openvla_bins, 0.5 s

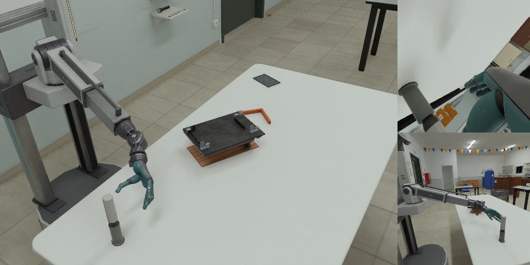R -240 237 1381, -46 68 -56, 85 51 -8, 93, tips 15 -10 122, 21 103 119, 4 105 123, -12 106 119, -28 102 98. Base. Camera 1103, -4 -82 -57

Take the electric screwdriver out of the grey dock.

120 155 121 116 148 135 255 128 128 128 128 128 128 128 128 128 128 128 128 128 128 128 128 128 128
